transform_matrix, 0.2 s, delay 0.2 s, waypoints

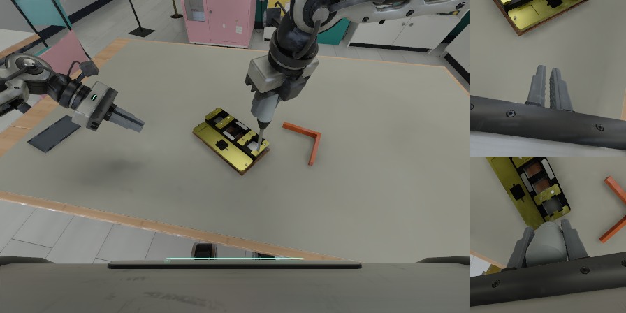R 412 -67 206, 22 13 -97, 49 -87 -1, 37. L 440 270 117, 0 -71 -71, -100 0 1, 8. Base. Head 0 57. Camera 110 0 465, 55 0 -84, 0 -100 0
right matrix: 0.842 0.492 0.220 0.412 0.474 -0.870 0.131 -0.067 0.256 -0.006 -0.967 0.206; gripper: 0.037
left matrix: 0.005 -1.000 -0.003 0.440 -0.708 -0.001 -0.706 0.270 0.706 0.006 -0.708 0.117; gripper: 0.008
base: 0.000 0.000 0.000
head: 0.000 0.994

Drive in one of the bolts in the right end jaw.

right matrix: 0.841 0.493 0.221 0.412 0.476 -0.870 0.131 -0.068 0.256 -0.005 -0.967 0.196; gripper: 0.022
left matrix: 0.014 -1.000 0.006 0.439 -0.708 -0.014 -0.706 0.271 0.706 0.005 -0.708 0.117; gripper: 0.009
head: 0.001 0.988
